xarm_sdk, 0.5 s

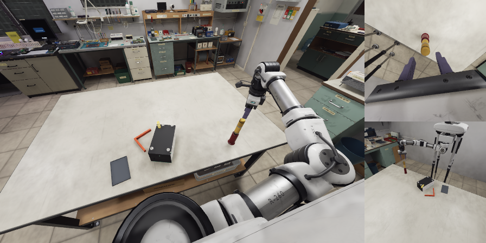R 607 -483 271, 0 0 -100, 71 -71 0, 52. Base. Head -17 47. Camera 247 -23 712, 66 -20 -73, -29 -96 0
arm.set_servo_cartesian([606.7, -483.4, 271.2, 179.9, 0.3, 44.9])
arm.set_gripper_position(402)
base.move(0.0, 0.0, 0.0)
head.move(-17.1, 46.6)

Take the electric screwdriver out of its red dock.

arm.set_servo_cartesian([606.4, -484.4, 250.6, 179.9, 0.3, 44.9])
head.move(-17.0, 46.6)
